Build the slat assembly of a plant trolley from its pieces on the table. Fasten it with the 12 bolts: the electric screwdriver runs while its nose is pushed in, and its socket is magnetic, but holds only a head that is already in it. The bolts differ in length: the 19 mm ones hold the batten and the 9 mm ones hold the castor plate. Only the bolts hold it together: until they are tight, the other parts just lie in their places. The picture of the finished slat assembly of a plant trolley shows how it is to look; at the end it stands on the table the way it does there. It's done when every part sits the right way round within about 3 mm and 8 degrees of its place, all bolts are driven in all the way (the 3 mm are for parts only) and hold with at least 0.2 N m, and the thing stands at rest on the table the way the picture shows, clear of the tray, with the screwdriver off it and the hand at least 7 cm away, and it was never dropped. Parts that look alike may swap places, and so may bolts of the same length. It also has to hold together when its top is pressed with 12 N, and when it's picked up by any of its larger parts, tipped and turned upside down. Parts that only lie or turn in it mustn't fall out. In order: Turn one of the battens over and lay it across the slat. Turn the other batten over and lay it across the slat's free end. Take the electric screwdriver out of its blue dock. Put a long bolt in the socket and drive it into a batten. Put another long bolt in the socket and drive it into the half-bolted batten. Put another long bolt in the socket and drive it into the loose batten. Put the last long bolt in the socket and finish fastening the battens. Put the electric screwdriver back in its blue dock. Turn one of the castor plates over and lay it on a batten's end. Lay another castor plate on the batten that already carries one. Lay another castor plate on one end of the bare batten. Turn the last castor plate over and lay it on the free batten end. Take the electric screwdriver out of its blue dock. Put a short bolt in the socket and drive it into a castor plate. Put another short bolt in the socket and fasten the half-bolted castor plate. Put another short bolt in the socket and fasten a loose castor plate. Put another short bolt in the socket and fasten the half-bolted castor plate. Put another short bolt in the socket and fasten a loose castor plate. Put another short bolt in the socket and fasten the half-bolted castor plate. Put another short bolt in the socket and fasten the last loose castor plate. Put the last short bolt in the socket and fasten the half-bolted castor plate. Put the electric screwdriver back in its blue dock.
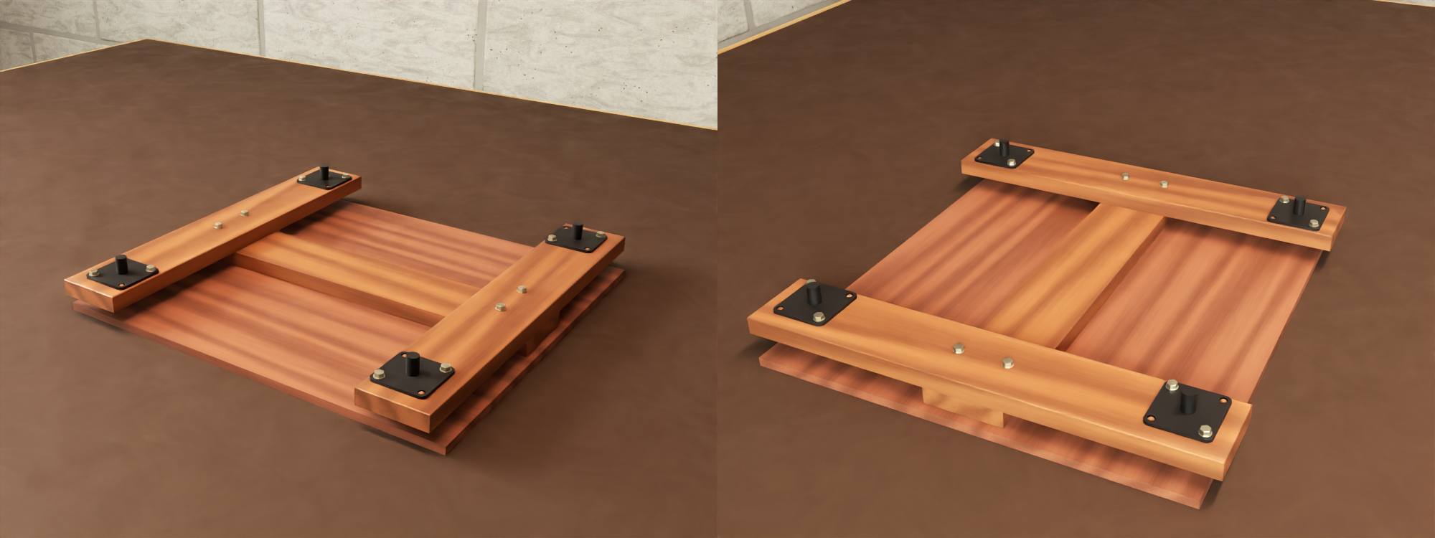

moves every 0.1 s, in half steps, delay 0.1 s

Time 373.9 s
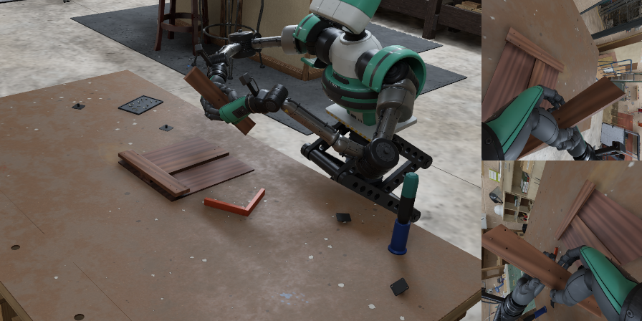C528 R496690702550499413438570464047t515515625i524577626m507576626r490541566l479539559e512685834 L492683695454500589563429532043t515483624i524425626m507425625r490457556l479458551e605703648

Rt500506499i500496499m499495498 Lt503464489m499518494
Rt501520496i499493498m499491496r500500498l500500498
Rt502533493i498488497m499486496r500500497
Rt502533492i498485497m499484495l501500497
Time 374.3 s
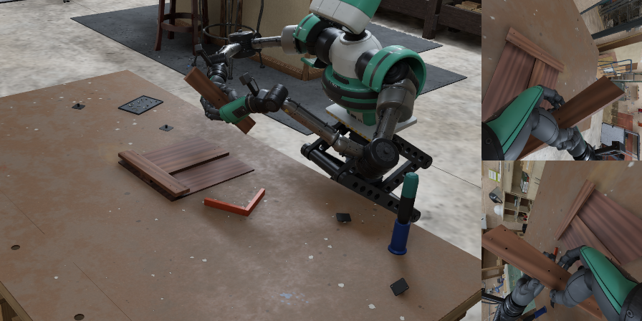C528 R496690702550499413438570464045t515514624i524575626m506574625r490541565l479539559e512685834 L492683695454500589563429532043t515484624i524425626m506425625r490457556l479458551e605703648

Rt502533491i498483496m500483494r500500497
Rr500500497l501501498
Rl500500498
Rt502532492r500500497l500500498
Rl500500498
Rr500501497l500501498
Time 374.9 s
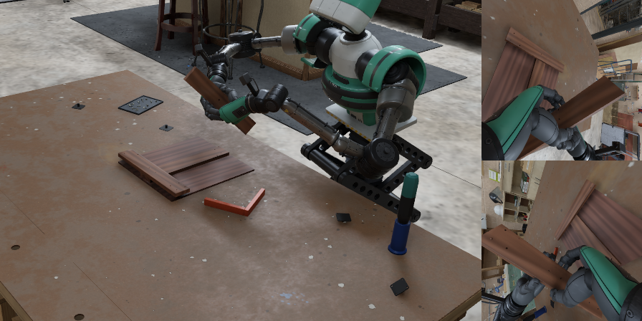C528 R496690702550499413438570464044t515516624i524574626m507574625r490541559l479540554e512685834 L492683695454500589563429532043t515484624i523425626m506425625r490457556l479458551e605703648

Rl500501498 Lt502467491i499517496m499516495
Lt501485498i500508499m500508498
Rr499501499l500501499 Lt500501500i500499500m501500500
Lm500499500
Lt500501500i499498500m500498500
Rr500501499 Lt500501500i500498500m500498500
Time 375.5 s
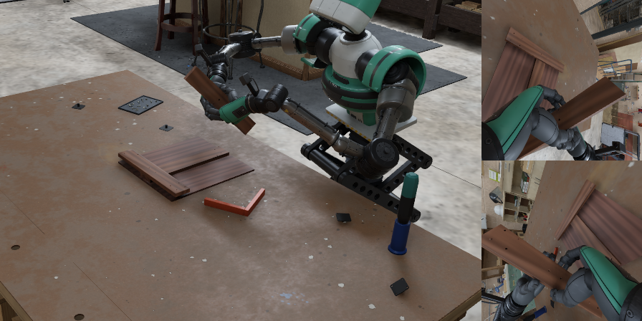C528 R496690702550499413438570464044t515516624i524574626m507574625r490542557l479541551e512685834 L492683695454500589563429532047t515486625i524424626m506424625r490457556l479458551e605703648

Lt500503500i500496500m500496500
Lt501507500i500491500m500491500r500502504l500500503
Lt500511500i500487500m500487500l500501503
Lt500508500i500491500m500491500r500502507l501503504
Lr500500504l500502504
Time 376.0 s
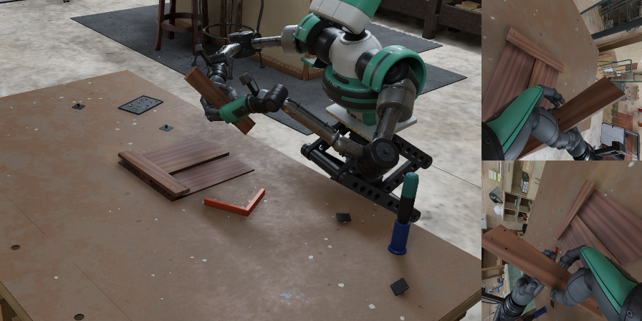C528 R496690702550499413438570464044t515516624i524574626m507574625r490543556l479541551e512685834 L492683695454500589563429532064t515493625i523414626m506414625r490459559l478459553e605703648

Rm499483495 Lr500500504l500500503
Ll500500503
Lt500499500r500501503l500500503
hold
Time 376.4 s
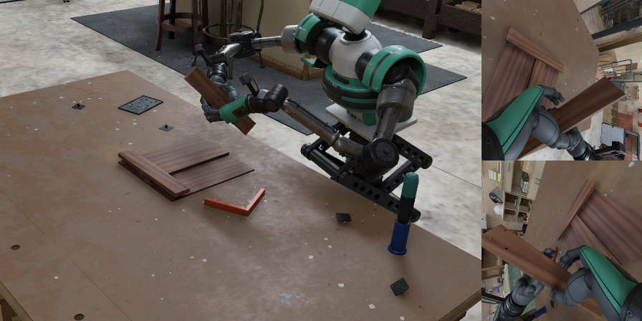C528 R496690702550499413438570464044t515516624i524574626m507574625r490543556l479541551e512685834 L492683695454500589563429532072t515498625i524410626m506410625r490459564l479460557e605703648

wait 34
Rt503533491
hold
hold
hold
hold
hold
R498502499503496507500 L511500486
R493506500510490518500 L523502465e531492484
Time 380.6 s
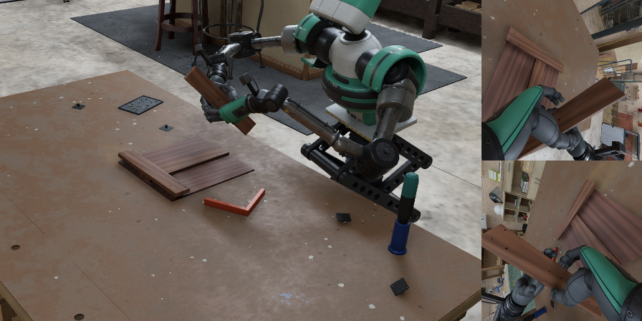C528 R496690702550499413438570464044t515516624i524574626m507574626r490543556l479541551e512685834 L492683695454500589563429532072t515497625i524410626m506410625r490460566l478461560e605703648

R488510500519484527500 L536502444493504500500
R485514498523480535500 L542502434483508501500
R485514498526478542500 L540500438471514501500
R485514498528478543500 L535502446458522503500
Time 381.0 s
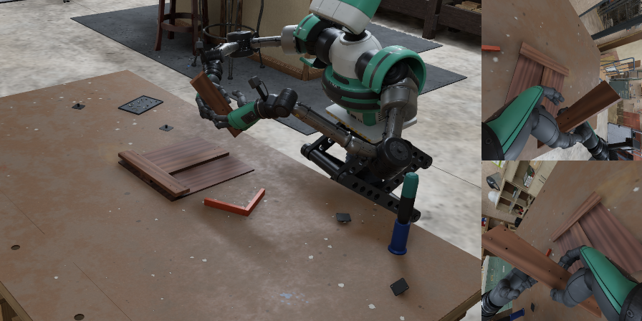C528 R494694702558522421428560464044t515516624i524574626m507574626r490543556l479541551e510683830 L499684683457507590564432536072t515497625i524410626m506410625r490460566l478461560e613700644

R485516498528478543500 L532502454451526503500
R486518496528478543500e486470466 L533506457450526502500
R486516496528478543500 L534506460450526502500
R486514496528478543500 L534504460450526502500
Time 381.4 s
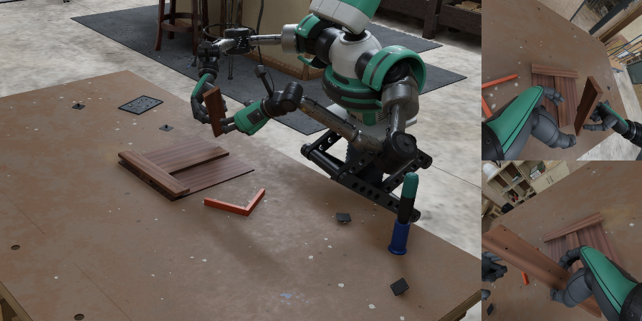C528 R491699702557555439418543462044t515516624i524574626m507574626r490543556l479541551e507679823 L507686674473538589573448544072t515497625i524410626m506410625r490460566l478461560e615694641

R488516497528478543500 L535504461449526504500
R489516496528478543500 L535506461449524504500
R489516496528476543500 L536506463450524502500
R489516496525476543500 L536506463448526501500
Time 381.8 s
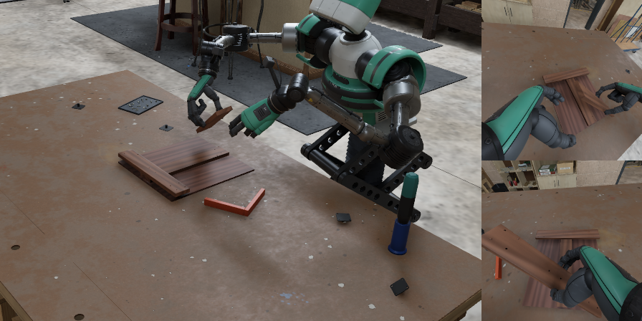C528 R487703702544581461414526455044t515516624i524574626m507574626r490543556l479541551e505674816 L515688665487568572582467547072t515497625i524410626m506410625r490460566l478461560e617688639

R489518498525478543500 L536508463448526501500
R491518499528478543500e498474473 L534510467450526502500
R494520499528478543500 L535508465450526502500
R495522497528478543500 L536508463450526502500
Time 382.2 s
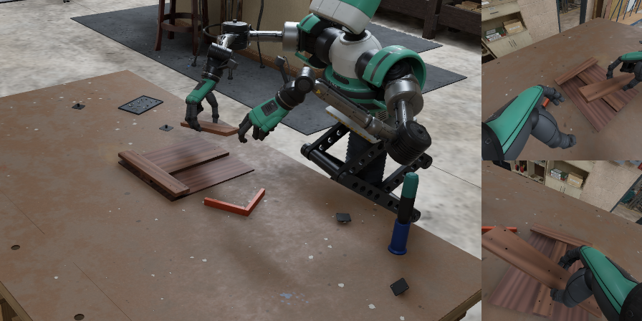C528 R484708702521597485418509444044t515516624i524574626m507574626r490543556l479541551e504669809 L522691656497590544591484539072t515497625i524410626m506410625r490460566l478461560e621684637

R497538498522482534500 L536510463451524503500
R497552501514488523500 L534512467453524504500
R499558502509494512500 L528510473461520502500
R500548500e500514496 L522506478471514501500
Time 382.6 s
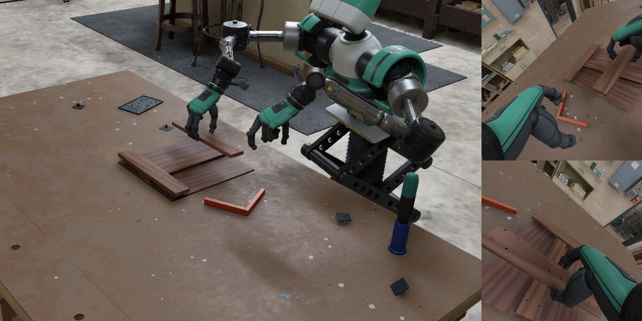C528 R482718703500600500424500435044t515516624i524574626m507574626r490543556l479541551e504669805 L530694647499599510597498526072t515497625i524410626m506410625r490460566l478461560e629681636

R501532498 L513504487483508501500
Rt504533491
L502500501
hold
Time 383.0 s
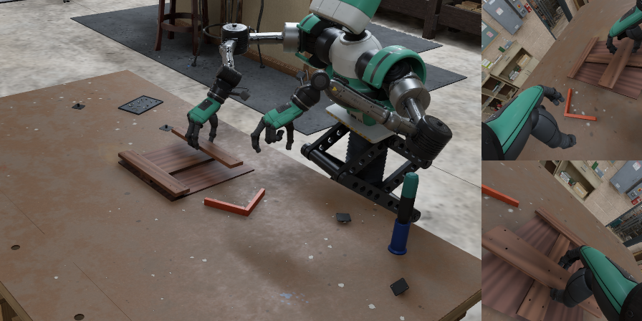C528 R482723702499600501424500435044t515516624i524574626m507574626r490543556l479541551e504671804 L532695644499600499598501521072t515497625i524410626m506410625r490460566l478461560e634679636

Rm499483495
Rt502533491
hold
hold
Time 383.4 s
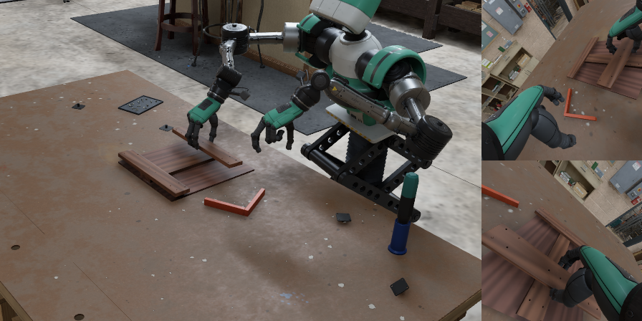C528 R482723702499600501424500435044t516515624i523574626m506574626r490543556l479541551e504671804 L532695644499600500598501521072t515497625i524410626m506410625r490460566l478461560e634679636

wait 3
Ri499484496
hold
hold
Rt501532492
hold
hold
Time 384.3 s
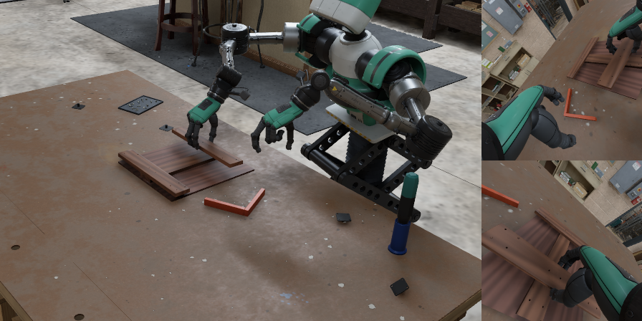C528 R482723702499600501424500435044t515515624i524574625m507574626r490543556l479541551e504671804 L532695644499600500598501521072t515497625i524410626m506410625r490460566l478461560e634679636

hold
Rt503533491
hold
hold
Rt503532492
hold
hold
Rt503533491
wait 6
Rt504532491
R512502512500498500500
R527508525500496500500
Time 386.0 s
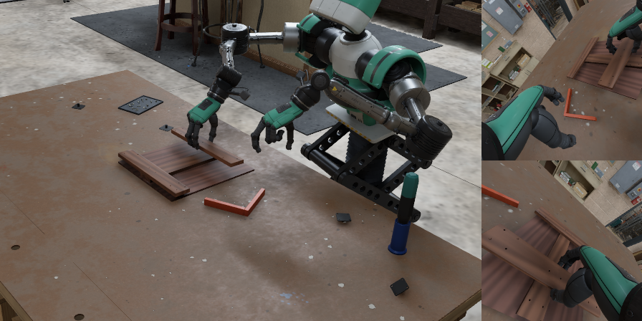C528 R482723702499600501424500435044t514515624i524574625m507574626r490543556l479541551e504671804 L532695644499600500598501521072t515497625i524410626m506410625r490460566l478461560e634679636

R538512537503496499500
R545512538504496500500
R534516530503496499500
R517522515e500502512
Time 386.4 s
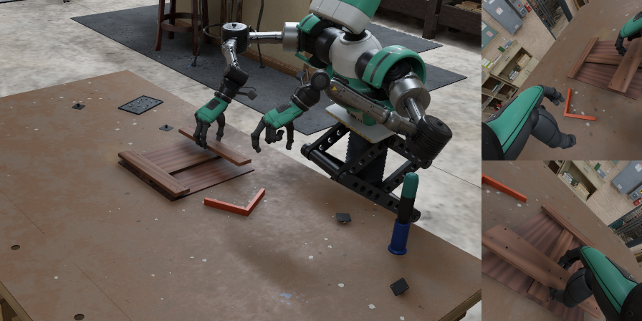C528 R489725709499600502426501433044t515515624i524574625m507574626r490543556l479541551e504672810 L532695644499600500598501521072t515497625i524410626m506410625r490460566l478461560e634679636

R504518505
hold
hold
hold
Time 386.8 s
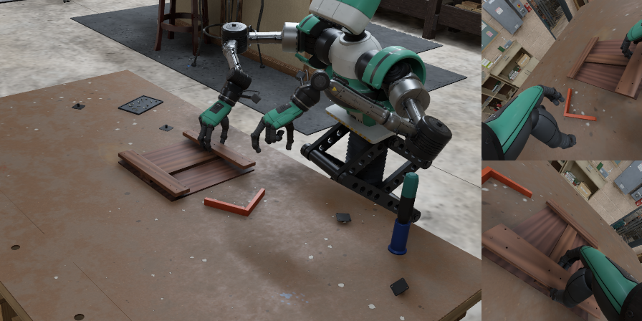C528 R491729711499600503426501432044t515515624i524574625m507574626r490543556l479541551e504672812 L532695644499600500598501521072t515497625i524410626m506410625r490460566l478461560e634680636

hold
R500500500
hold
hold
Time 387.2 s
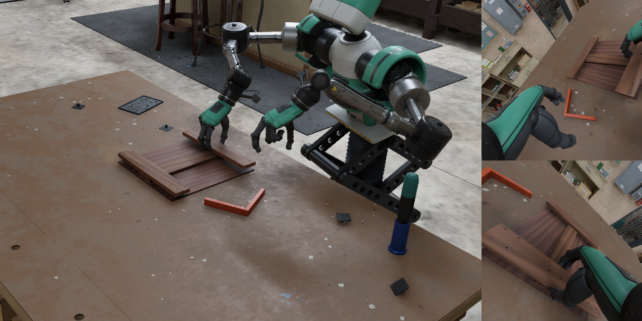C528 R491729711499600503426501432044t515515624i524574625m507574626r490543556l479541551e504672812 L532695644499600500598501521072t515497625i524410626m506410625r490460566l478461560e634680636

Rt502532492
hold
hold
Rt502533491
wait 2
R502500501500502500500t502532492
R501504503
R503506502500502500500
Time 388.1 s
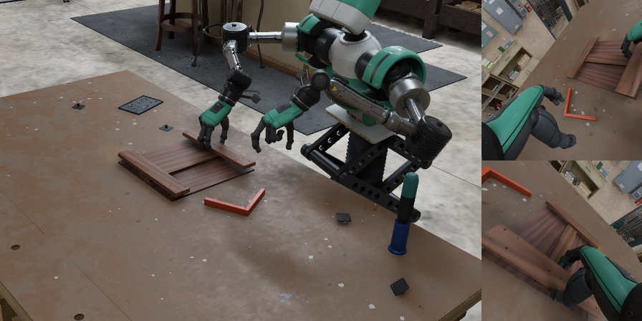C528 R491729711499600503426501433044t515515624i524574625m507574626r490543556l479541551e504672812 L532695644499600500598501521072t515497625i524410626m506410625r490460566l478461560e633680636

R503504502
R502502501t503533491
R501500503
R499500502
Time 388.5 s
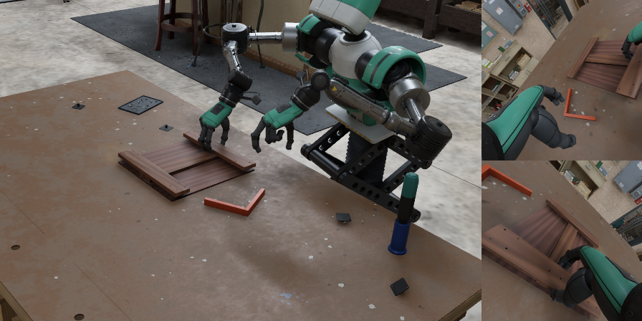C528 R492730711499600503425501433044t515515624i524574625m507574626r490543556l479541551e504673812 L532695644499600500598501521072t515497625i524410626m506410625r490460566l478461560e633680636

R499502502
Rt503532492
R500502500
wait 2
R500504500
R499504502
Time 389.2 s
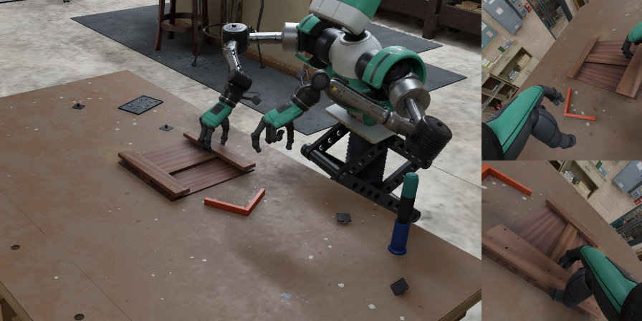C528 R492730711499600502425501433044t515515624i524574625m507574626r490543556l479541551e504673812 L532695644499600500598501521072t515497625i524410626m506410625r490460566l478461560e634680636

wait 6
Rt502533492
hold
hold
hold
Rt502534491
hold
hold
Rt502533492
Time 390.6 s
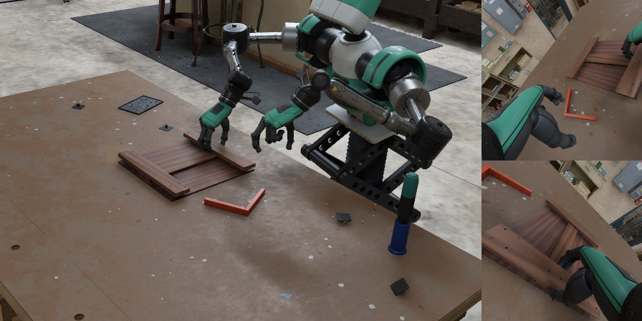C528 R492730711499600502425501433044t515515624i524574625m507574626r490543556l479541551e504673812 L532695644499600500598501521072t515497625i524410626m506410625r490460566l478461560e633680636

Rt502532492i498485497m499485495
Rt500516498i499493499m500492498
R500502500t500499500i500501500m500500501
Rm500501500
Rt500499500i500502500m500502500
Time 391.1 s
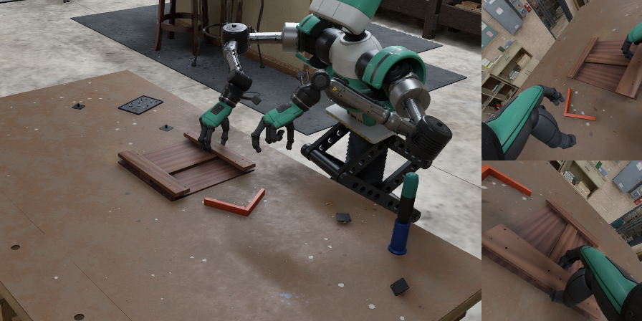C528 R492730711499600502425501433046t515513624i524575625m507574626r490543556l479541551e504673812 L532695644499600500598501521072t515497625i524410626m506410625r490460566l478461560e633680636

Rt500499500i500502500m500503500
Rt500498500i500504500m500504500
Rt500494500i500511500m500511500r500498503l500498502
Rt500490500i500517500m500518499r500498507l500498505
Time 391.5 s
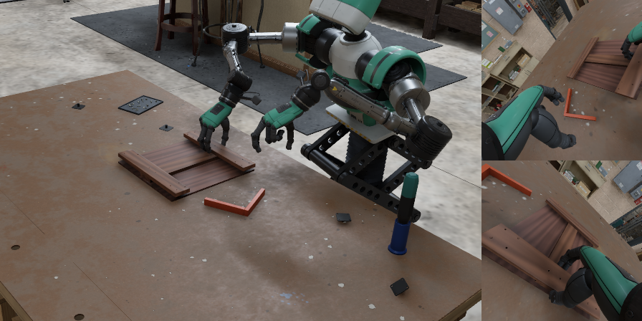C528 R492730711499600502425501433051t515511624i524577625m507577625r490543556l479541551e504673812 L532695644499600500598501521072t515497625i524410626m506410625r490460566l478461560e633680636

Rt500493500i500517500m499519499r500497507l500498506
Ri500507500r500499506l500499505
Rl500500503
Ri499498500m500497501r500501502l500500502
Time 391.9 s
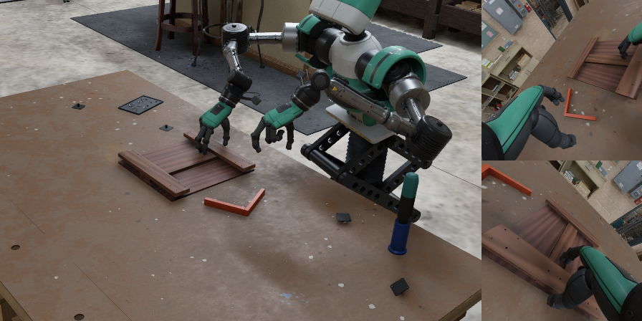C528 R492730711499600502425501433077t515503624i524594625m506597624r490540564l479539558e504673812 L532695644499600500598501521072t515497625i524410626m506410625r490460566l478461560e633680636

Rm501494501
Rt500501500i499497500m501494501r500500501
Ri500498500m500494500
Rm500495500
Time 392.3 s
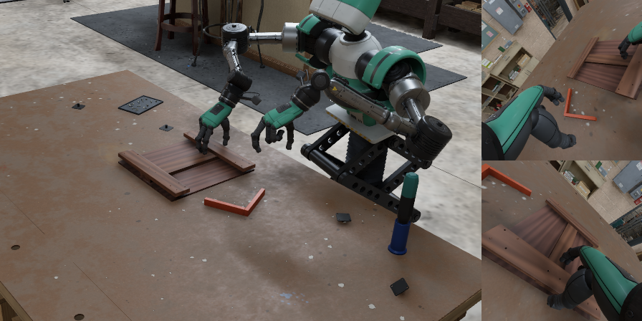C528 R491730711499600502425501433074t515503624i523591625m507593625r490540566l479539559e504673812 L532695644499600500598501521072t515497625i524410626m506410625r490460566l478461560e633680636

Rm500495500
hold
hold
Ri501499500
hold
hold
Rm500499500
hold
Rm500500501
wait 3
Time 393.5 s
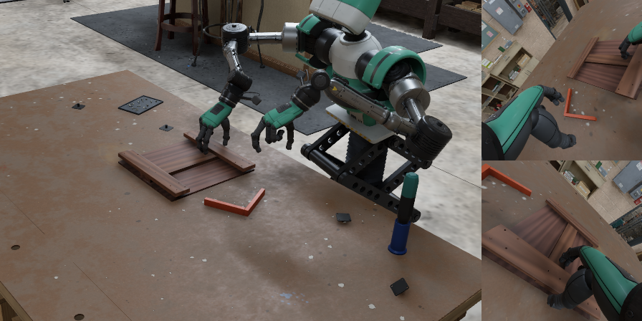C528 R492730711499600502425501433071t515503624i524590625m506590625r490540566l479539559e504673812 L532695644499600500598501521072t515497625i524410626m506410625r490460566l478461560e633680636

hold
Rm500501500
hold
hold
hold
Rm500501500
Rm500502500
hold
Ri499500500
hold
hold
hold
hold
hold
Rm500502501
hold
hold
hold
hold
Rm500503500
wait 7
R500500500
R499484502
R497460501
R490438513m500499500
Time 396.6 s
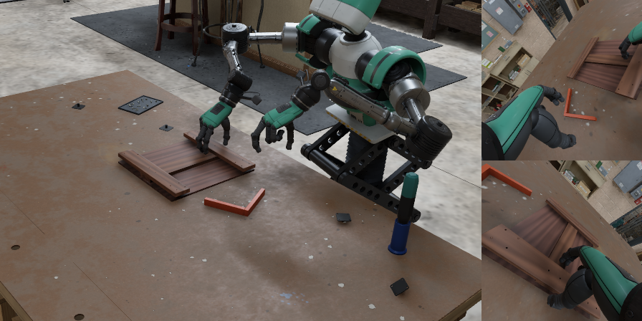C528 R492729711499600503425501433072t515503624i523590625m506592625r490540566l479539559e504673812 L532695644499600500598501521072t515497625i524410626m506410625r490460566l478461560e633680636

R480428530m500498500
R468432553e509468555
R461444572
R455452583498500499500
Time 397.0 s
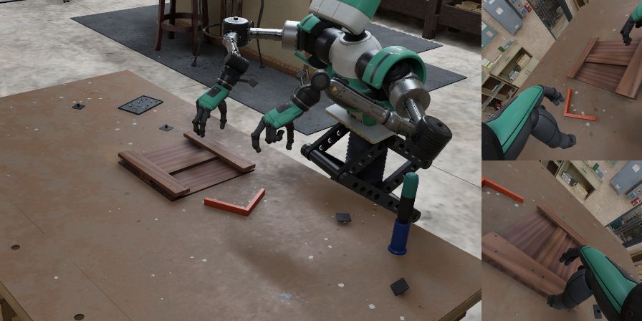C528 R488716717499600503425501433072t515503624i523590625m506591625r490540566l479539559e505668819 L532695644499600500598501521072t515497625i524410626m506410625r490460566l478461560e634679636

R455458583
R453456582498498499500
R455456583
R459454580
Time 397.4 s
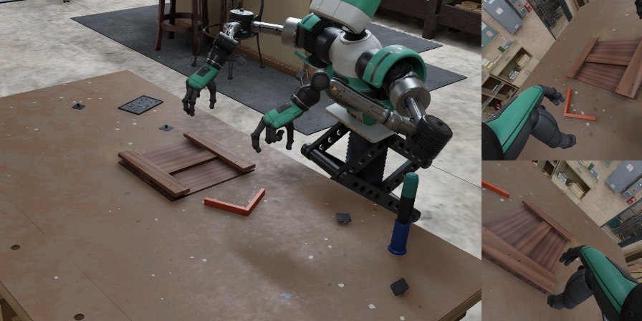C528 R478706734500600501426500433072t515503624i523590625m506591625r490540566l479539559e510665835 L532695644499600500598501521072t515497625i524410626m506410625r490460566l478461560e634679636

R462454575498500499500e529486552
R467462562
R476472544
R487482525
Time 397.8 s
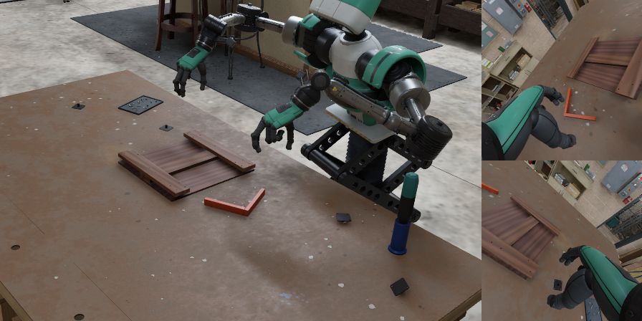C528 R470697750500600500426500433072t515503624i523590625m506591625r490540566l479539559e516663846 L532695645499600500598501521072t515497625i524410626m506410625r490460566l478461560e634680636

hold
hold
hold
hold
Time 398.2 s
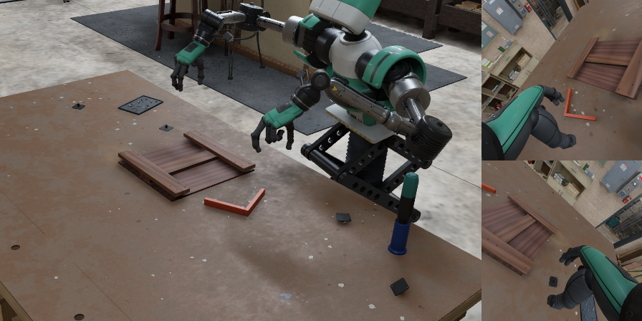C528 R468695753500600500426500433072t515503624i523590625m506591625r490540566l479539559e517663848 L532695644499600500598501521072t515497625i524410626m506410625r490460566l478461560e634679636

hold
R500500500 B494499505
B482497517
B467495532
B454493543
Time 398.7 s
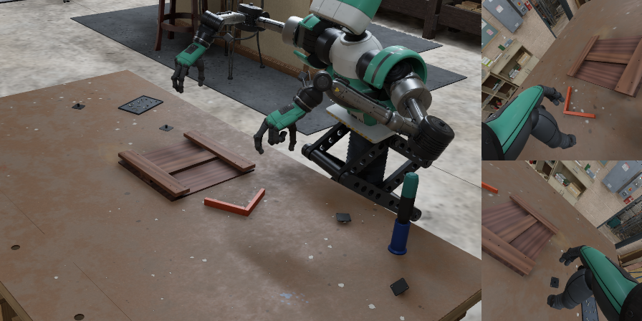C528 R470696751501600501427501431072t515503624i523590625m506591625r490540566l479539559e518663847 L536696644500600500597500523072t515497625i524410626m506410625r490460566l478461560e639680638

B447491550
R505496503499500502500 B446490552
B451491547
B461493537
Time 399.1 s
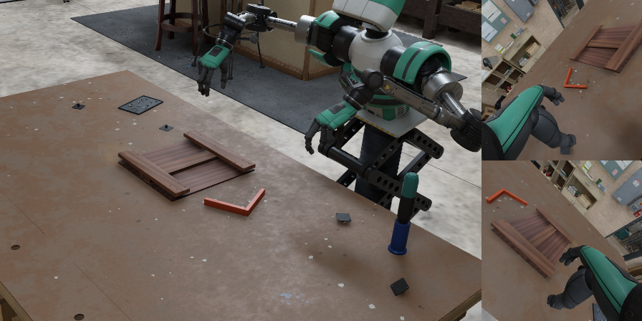C528 R492695744500600500438500422072t515503624i523590625m506591625r490540566l479539559e524663845 L572694647499600500593501536072t515497625i524410626m506410625r490460566l478461560e673679655

B476496523
hold
hold
L494504494
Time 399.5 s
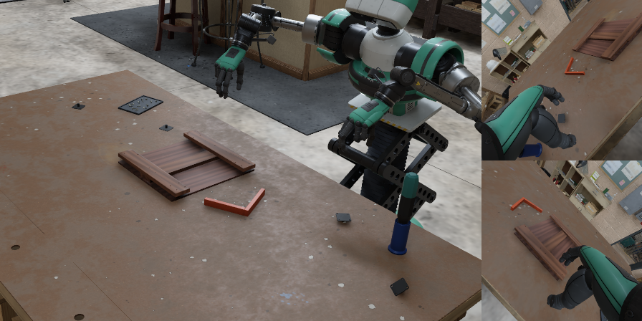C528 R503695742499600500443499418072t515503624i523590625m506591625r490540566l479539559e528663845 L590694651498600499590502543072t515497625i524410626m506410625r490460566l478461560e690679666

hold
hold
hold
hold
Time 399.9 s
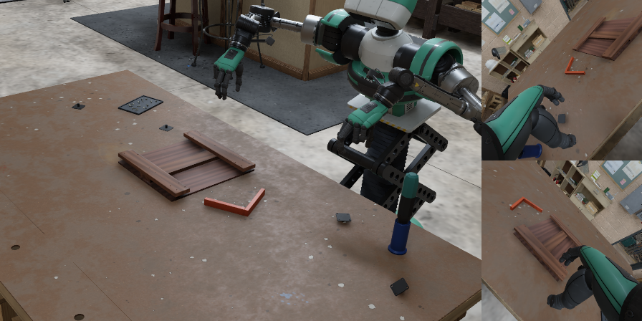C528 R502695742500600500444500417072t515503624i523590625m506591625r490540566l479539559e528663845 L589694651499600500590501543072t515497625i524410626m506410625r490460566l478461560e690679666

hold
hold
hold
hold
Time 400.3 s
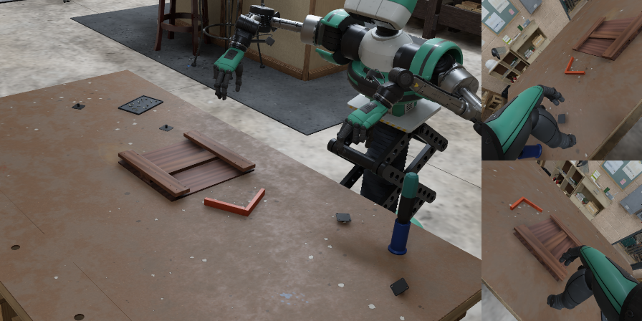C528 R502696742500600500443500418072t515503624i523590625m506591625r490540566l479539559e528663845 L589695650499600500590501543072t515497625i524410626m506410625r490460566l478461560e690679665

Li500499500
Lt500503500i500495500m500497500r500501504
Lt500509500i499490500m499492501r499501521l501503512
Lt500513499i498488499m498488500r498477548l499492536
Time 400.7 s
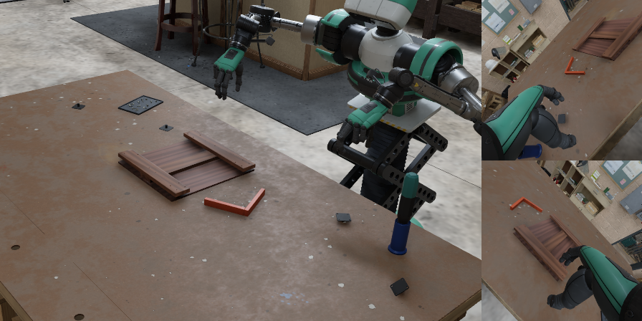C528 R502695742500600500443500418072t515503624i523590625m506591625r490540566l479539559e528663845 L589695650499600500590501543076t515498625i524407626m506408625r490461569l479461560e690679665

Lt500512498i498490498m498487499r497442550l495461547
Lr498440530l491439530
Lm499496500l492448506
Lr500481498l499475494
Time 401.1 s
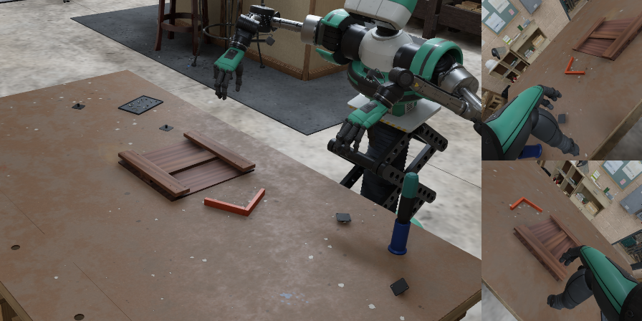C528 R502695742500600500443500418072t515503624i523590625m506591625r490540566l479539559e528663845 L589695650499600500590501543096t515512623i522395624m504394625r487406623l472414610e690679665

Ll501490495
hold
Ll500493496
Ll500497498
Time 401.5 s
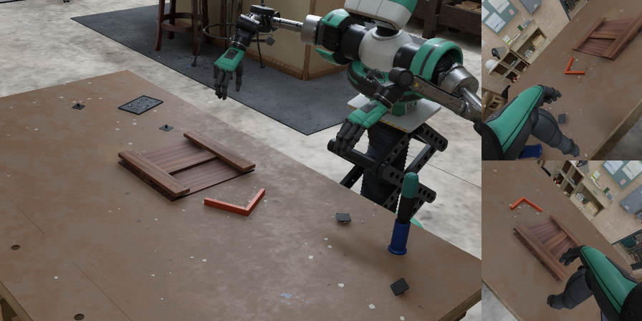C528 R502695742500600500443500418072t515503624i523590625m506591625r490540566l479539559e528663845 L589695650499600500590501543096t515512623i521394624m504394625r487393622l472398603e690679665

hold
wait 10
L502500492493500496500
L506502483484502488500
L509504470472502481500
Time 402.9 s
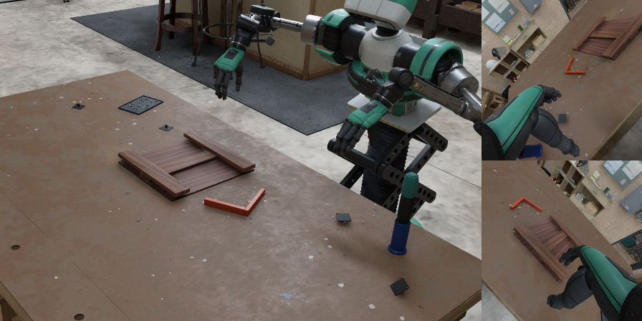C528 R502695742500600500443500418072t515503624i523590625m506591625r490540566l479539559e528663845 L589695650499600499590501543096t515512623i521394624m504394625r487393622l473398604e689679665

L510502460462502475500
L513502454456502472500
L512504453456504469500
L515506451454504468500
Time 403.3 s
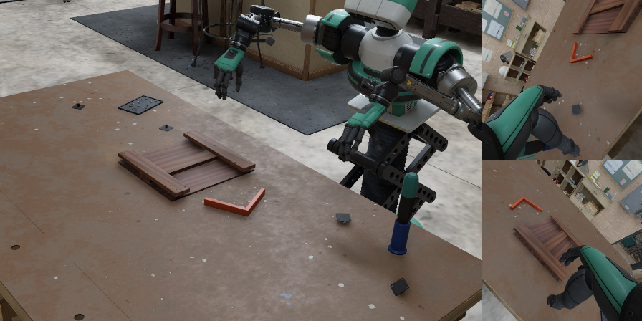C528 R502695742500600500443500418072t515503624i523590625m506591625r490540566l479539559e528663845 L592695641517595474591496542096t515512623i521394624m504394625r487393622l473398604e685680664

L516508449453502469500
L518510450453502469500
L517510452456504469500
L517510452456504469500
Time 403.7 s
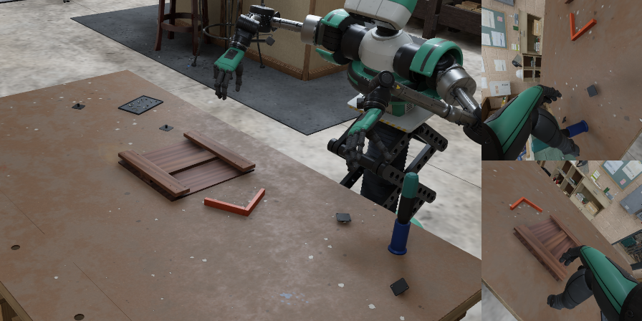C528 R502695742500600500443500418072t515503624i523590625m506591625r490540566l479539559e528663845 L596696629536575445590489543096t515512623i521394624m504394625r487393622l473398603e681680663

L515510451455504470500
L515512448455504470500
L517514445455502470500
L517514448456502469500
